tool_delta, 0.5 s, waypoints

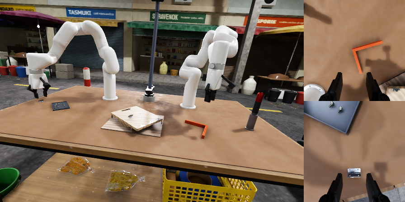R -778 332 977, 0 100 0, -46 0 -89, 46. L 332 201 735, 0 100 0, -70 0 -71, 46. Camera 391, 2 32 95, 100 -7 0

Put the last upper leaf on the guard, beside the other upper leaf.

R500499534500500496500 L500500500
